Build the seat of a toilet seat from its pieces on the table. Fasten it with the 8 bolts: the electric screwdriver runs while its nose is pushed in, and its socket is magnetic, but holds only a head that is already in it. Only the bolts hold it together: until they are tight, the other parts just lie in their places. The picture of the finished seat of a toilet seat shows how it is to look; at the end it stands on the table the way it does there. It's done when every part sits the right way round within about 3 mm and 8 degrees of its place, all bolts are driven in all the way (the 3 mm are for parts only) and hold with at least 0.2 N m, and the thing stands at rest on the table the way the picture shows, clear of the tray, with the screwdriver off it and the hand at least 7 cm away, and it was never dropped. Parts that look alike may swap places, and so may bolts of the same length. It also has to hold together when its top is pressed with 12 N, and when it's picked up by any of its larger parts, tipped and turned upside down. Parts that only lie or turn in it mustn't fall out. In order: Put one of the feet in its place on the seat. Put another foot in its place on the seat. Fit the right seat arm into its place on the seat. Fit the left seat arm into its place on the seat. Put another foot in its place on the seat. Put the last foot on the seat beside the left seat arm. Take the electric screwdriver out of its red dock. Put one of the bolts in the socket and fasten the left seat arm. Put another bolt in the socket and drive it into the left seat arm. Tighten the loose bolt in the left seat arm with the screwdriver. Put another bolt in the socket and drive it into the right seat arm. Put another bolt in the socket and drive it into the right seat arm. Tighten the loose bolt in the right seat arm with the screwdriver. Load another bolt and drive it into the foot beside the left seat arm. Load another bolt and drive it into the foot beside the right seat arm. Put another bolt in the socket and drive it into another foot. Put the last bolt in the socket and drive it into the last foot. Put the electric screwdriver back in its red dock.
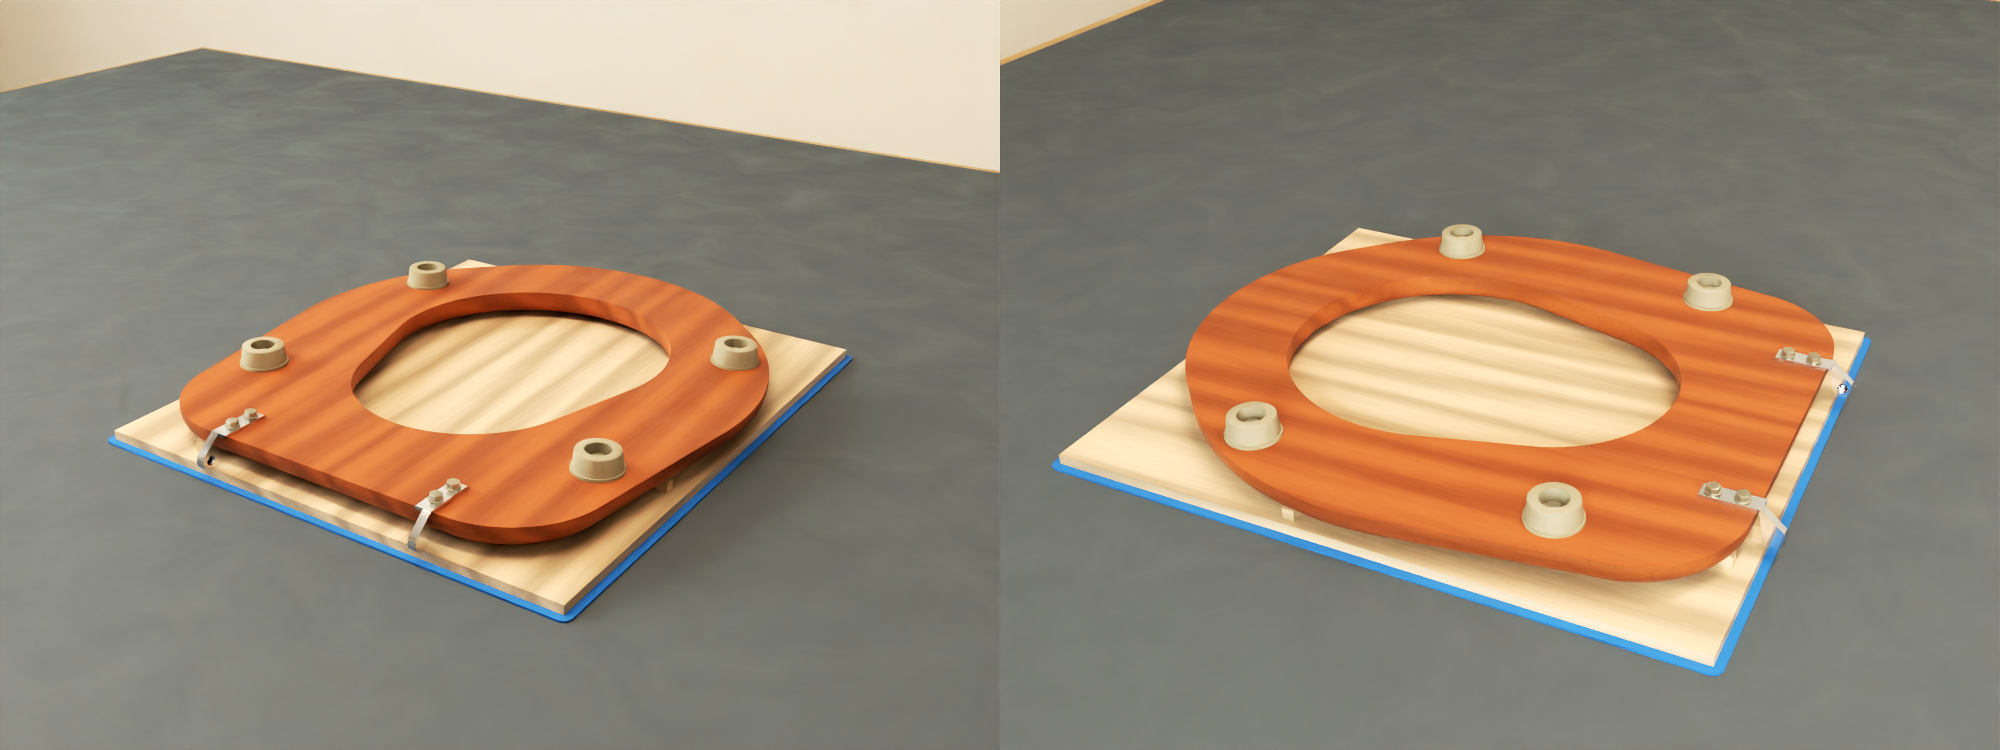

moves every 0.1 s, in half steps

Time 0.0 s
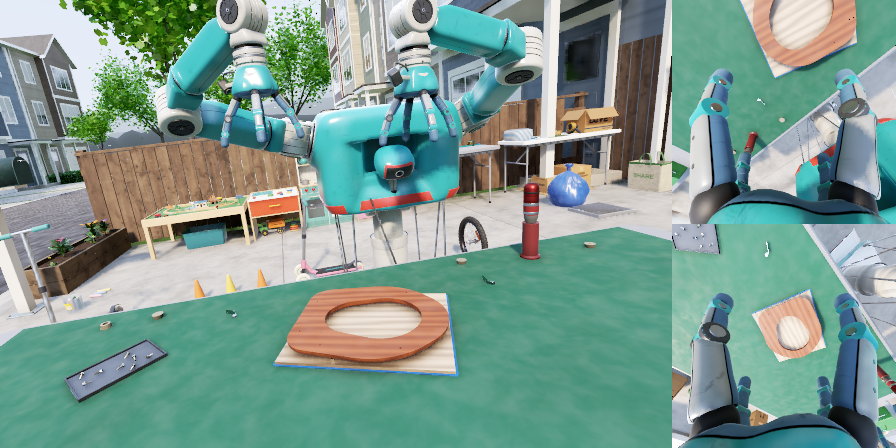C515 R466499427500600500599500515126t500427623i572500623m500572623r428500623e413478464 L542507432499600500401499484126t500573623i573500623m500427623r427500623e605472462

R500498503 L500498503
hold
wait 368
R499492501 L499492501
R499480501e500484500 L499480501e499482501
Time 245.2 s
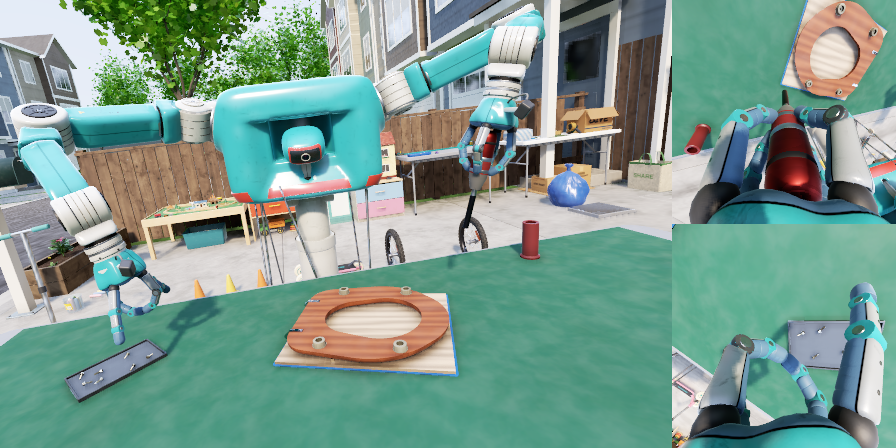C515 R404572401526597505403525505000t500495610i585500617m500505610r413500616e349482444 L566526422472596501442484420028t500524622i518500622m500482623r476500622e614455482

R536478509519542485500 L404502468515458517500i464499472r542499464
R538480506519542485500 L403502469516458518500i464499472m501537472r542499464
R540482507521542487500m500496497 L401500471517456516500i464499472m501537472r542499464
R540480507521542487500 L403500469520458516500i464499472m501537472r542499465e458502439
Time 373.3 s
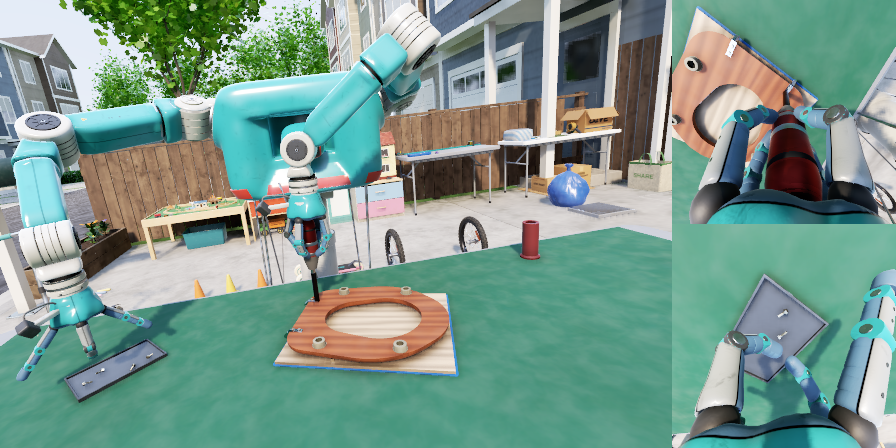C515 R379585392502600502436500577009t500488611i596500608m500511611r404500608e351487442 L481560430496600501407496537027t500523622i517500622m500483622r476500622e539462434

L501494501i466506475m498535474r541505467
L501486501i466506475m498535474r541505467
L501480501i466506475m498535474r541505467
L494478503i466506475m498535474r541505467
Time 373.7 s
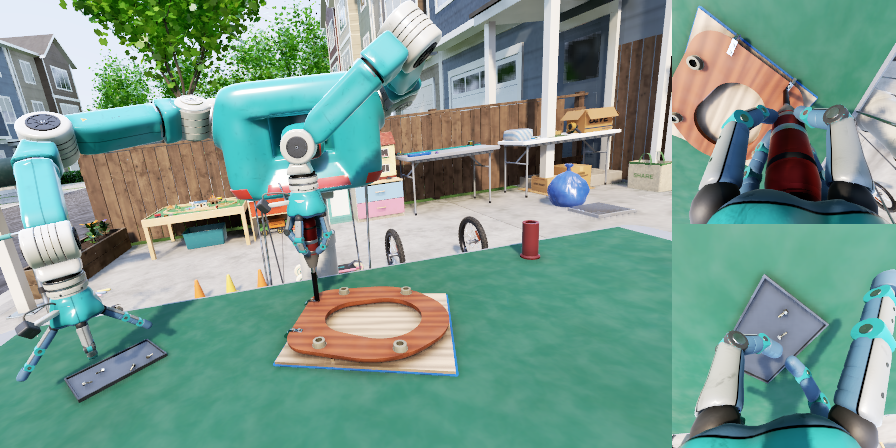C515 R379585392502600502436500577009t500488611i596500608m500511611r404500608e351487442 L481558430496600501407496537027t500523622i517500622m500483622r476500622e540461435

L489482506i466506475m498535474r541505467
L486488506i466506475m498535474r541505467
L487492505i466506475m498535474r541505467
Li466506475m498535474r541505467
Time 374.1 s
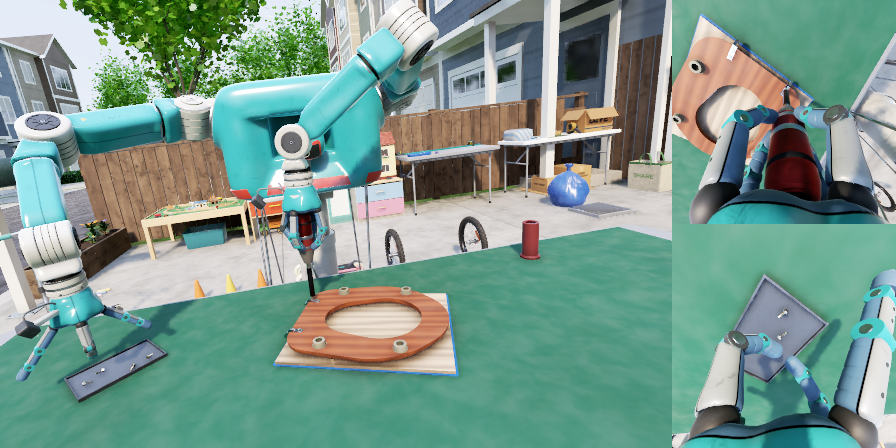C515 R379585392502600502436500577009t500488611i596500608m500511611r404500608e351487442 L479556431496600501407496537027t500523622i517500622m500483622r476500622e538460435

Li466506475m498535474r541505467
L499494501i466506475m498535474r541505467
Li466506475m498535474r541505467
Li466506475m498535474r541505467
Li466506475m498535474r541505467
Li466506475m498535474r541505467
Li466506475m498535474r541505467
Li466506475m498535474r541505467
Li466506475m498535474r541505467
Li466506475m498535474r541505467
Li466506475m498535474r541505467
Li466506475m498535474r541505467
L500496500i466506475m498535474r541505467
L500500500i466506475m498535474r541505467
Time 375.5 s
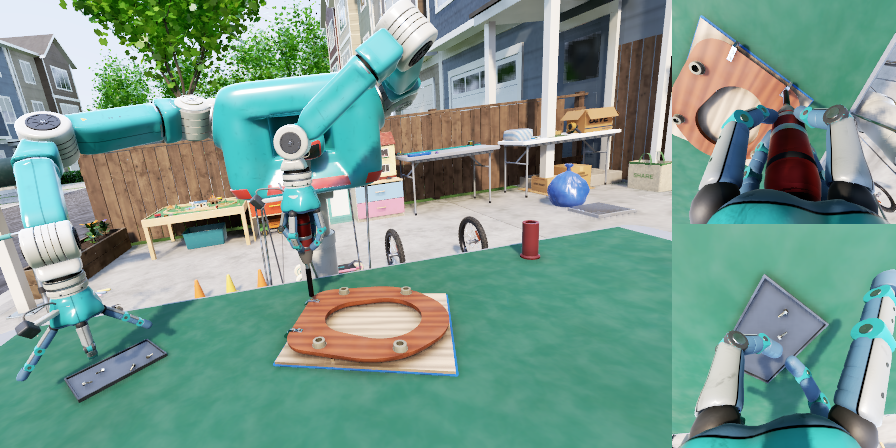C515 R379585392502600502436500577009t500488611i596500608m500511611r404500608e351487442 L478556430496600501407496537027t500523622i517500622m500483622r476500622e538460435

L499502501i466506475m498535474r541505467
L499502501i466506475m497535474r541505467
L500502503i466506475m497535474r541505467
L502502504i466506475m497535474r541505467
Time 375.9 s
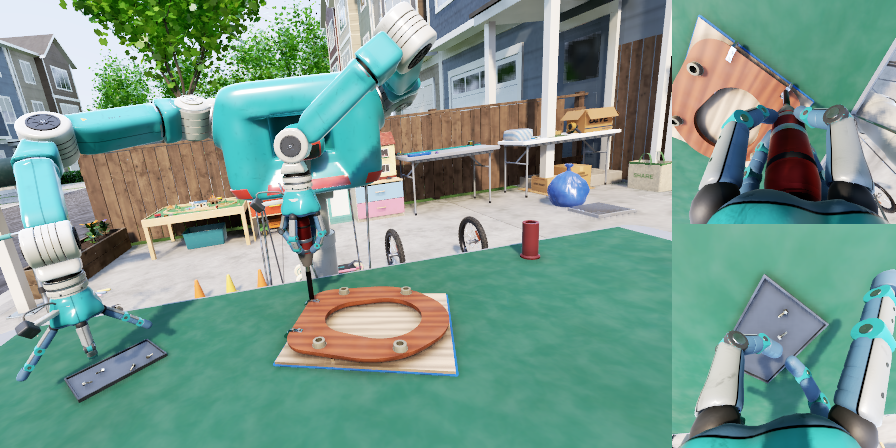C515 R379585392502600502436500577009t500488611i596500608m500511611r404500608e351487442 L478558430496600501407496537027t500523622i517500622m500483622r476500622e538461435

L502502504i466506475m497535474r541505467
L500506503i466506475m497535474r541505467
L500508503i466506475m497535474r541505467
L501508501i466506475m497535474r541505467
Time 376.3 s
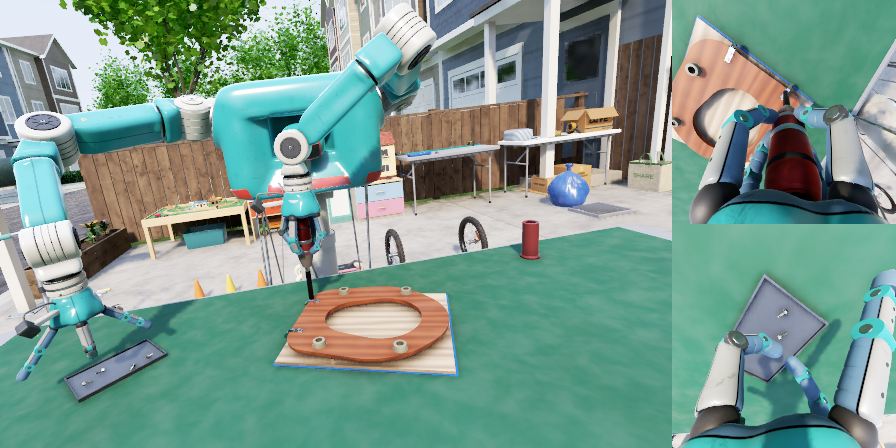C515 R379585392502600502436500577009t500488611i596500608m500511611r404500608e351487442 L478559430496600501407496537027t500523622i517500622m500483622r476500622e538462435

L501508501i466506475m497535474r541505467
L501508501i466506475m497535474r541505467
Li466506475m497535474r541505467
L501506501i466506475m497535474r541505467
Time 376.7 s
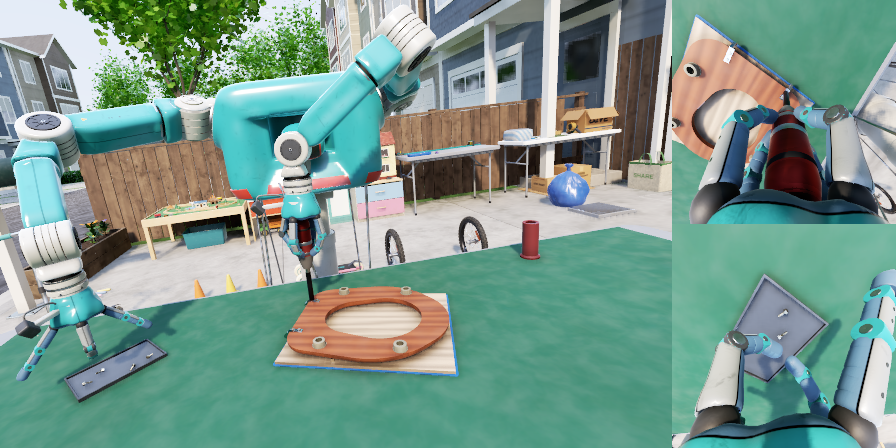C515 R379585392502600502436500577009t500488611i596500608m500511611r404500608e351487442 L478559430496600501407496537027t500523622i517500622m500483622r476500622e537463434

L501506501i466506475m497535474r541505467
L501506501i466506475m497535474r541505467
Li466506475m497535474r541505467
L501506501i467506475m497534474r541505467
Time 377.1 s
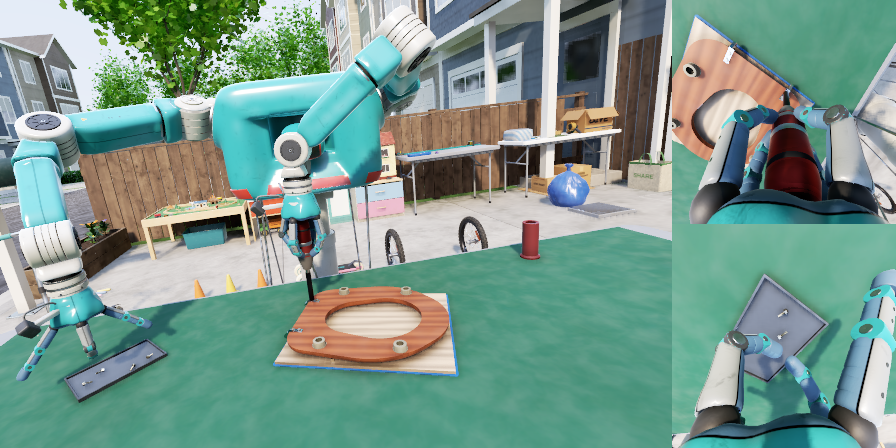C515 R379585392502600502436500577009t500488611i596500608m500511611r404500608e351487442 L478560430496600501407496537027t500523622i517500622m500483622r476500622e537463434

Li467506475m497534474r541505467
Li466506475m497534474r541505467
Li467506475m497534474r541505467
Li467506475m497534474r541505467
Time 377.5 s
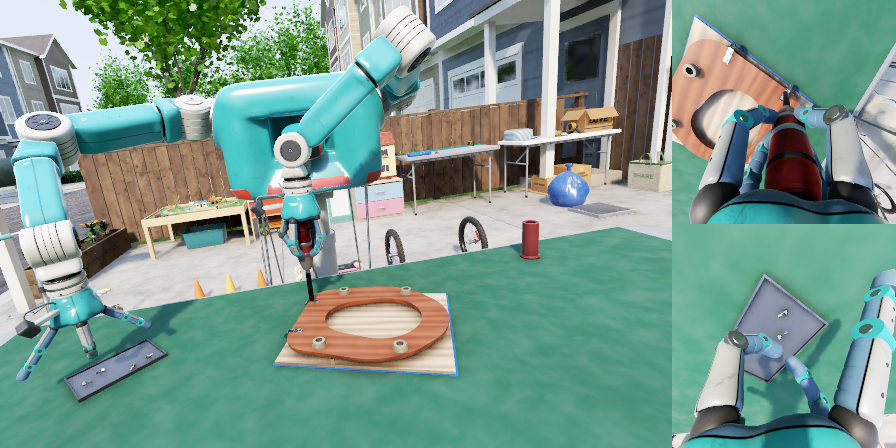C515 R379585392502600502436500577009t500488611i596500608m500511611r404500608e351487442 L478560430496600501407496537027t500523622i517500622m500483622r476500622e537463434

Li467506475m497534474r541505467
Li467506475m497534474r541505467
Li467506475m497534474r541505467
Li467506475m497534474r541505467
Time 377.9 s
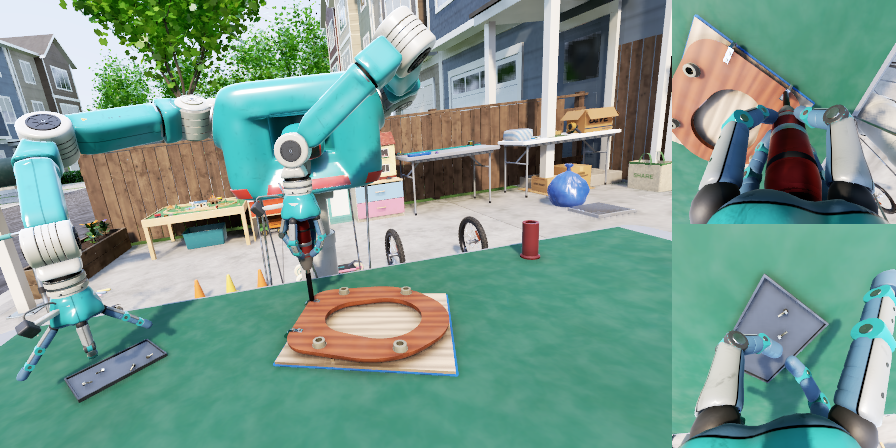C515 R379585392502600502436500577009t500488611i596500608m500511611r404500608e351487442 L478560430496600501407496537027t500523622i517500622m500483622r476500622e537463434

Li467506475m497534474r541505467
Li467506475m497534474r541505467
Li467506475m497534474r542505467
Li467506476m497534475r542505467
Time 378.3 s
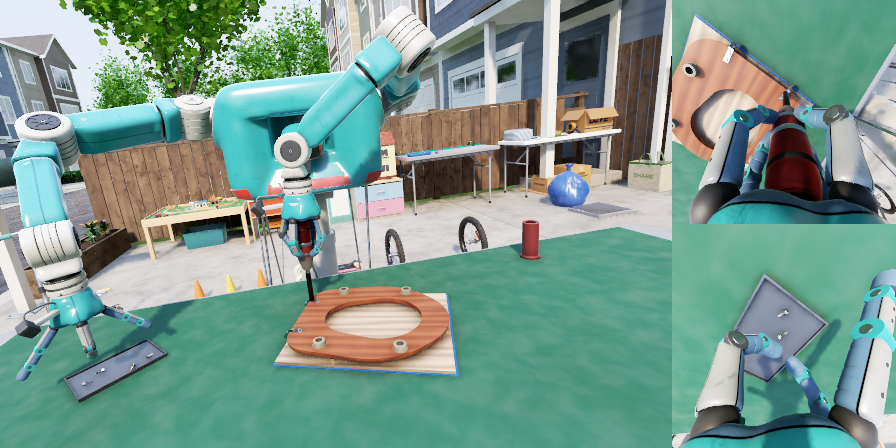C515 R379585392502600502436500577009t500488611i596500608m500511611r404500608e351487442 L478560430496600501407496537027t500524622i517500622m500483622r476500622e537463434

Li467506476m497534475r542505467
Li467506476m497534475r542505467
Li467506476m497534475r541505467
L501502501i467506476m497534475r541505467
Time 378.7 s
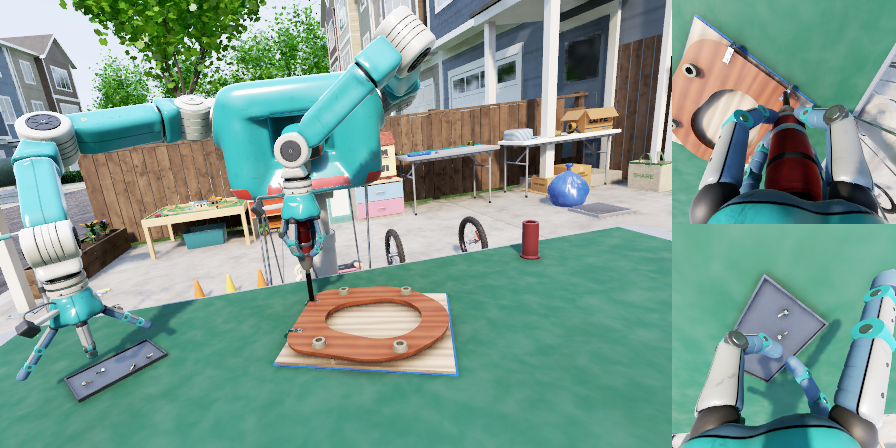C515 R379585392502600502436500577009t500488611i596500608m500511611r404500608e351487442 L478560430496600501407496537027t500524622i517500622m500483622r476500622e537463434

L503498503i467506476m497534475r542505467
L503492503i467506476m497534475r542505467
L501488501i467506476m497534475r541505467
L501486501i467506476m497534475r541505467
